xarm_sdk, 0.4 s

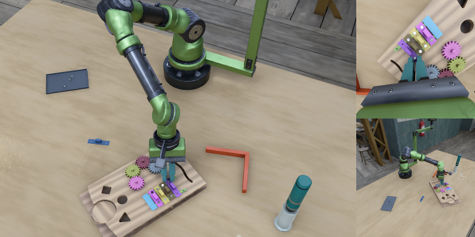R 440 137 47, 21 11 -97, 45 -89 0, 10. Camera 936 397 993, -57 -26 -78, -42 91 0
arm.set_servo_cartesian([440.3, 137.3, 46.6, -179.9, -13.4, 26.8])
arm.set_gripper_position(92)

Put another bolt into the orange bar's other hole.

arm.set_servo_cartesian([431.4, 117.4, 69.3, -181.4, -11.9, 15.0])
arm.set_gripper_position(120)
